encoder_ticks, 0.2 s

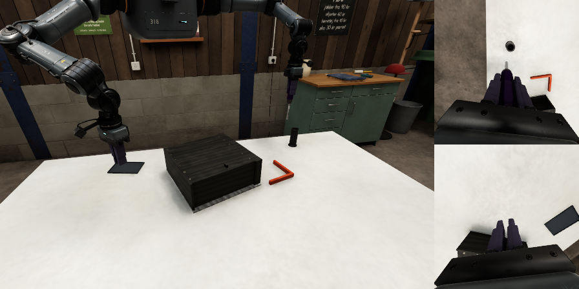R joints 31 58 -53 96 -75 -28 4, 392 -371 209, 0 0 -100, -94 -34 0, 11. L joints 93 75 -117 98 -66 -2 -7, 405 486 313, 0 0 -100, 87 -49 0, 27. Torso joints 641. Base. Camera 1087 -442 581, -73 50 -46, 57 82 -2
2405,2713,1444,3140,1193,1726,2096,11,3103,2897,722,3161,1295,2022,1973,27,641,0,0,2048

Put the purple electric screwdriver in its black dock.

2404,2713,1443,3138,1194,1725,2094,11,3090,2861,717,3052,1315,2060,1910,0,642,0,0,2048
